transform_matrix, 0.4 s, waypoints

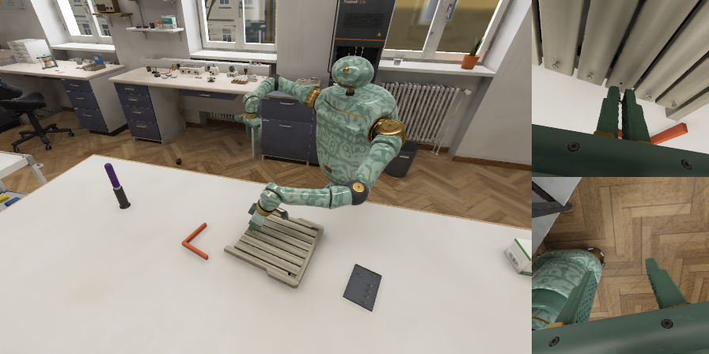R 412 -390 151, 0 0 -100, 17 -98 0, 58. L 685 165 59, 28 -31 -91, 73 68 0, 6. Base. Camera 977 821 823, -39 -71 -58, -88 47 0
right matrix: 0.985 0.174 -0.001 0.412 0.174 -0.985 0.005 -0.390 0.000 -0.005 -1.000 0.151; gripper: 0.058
left matrix: -0.623 0.730 0.282 0.685 0.663 0.684 -0.306 0.165 -0.416 -0.004 -0.909 0.059; gripper: 0.006
base: 0.000 0.000 0.000

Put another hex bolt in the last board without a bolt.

left matrix: -0.622 0.730 0.283 0.684 0.663 0.684 -0.305 0.166 -0.416 -0.003 -0.909 0.057; gripper: 0.000
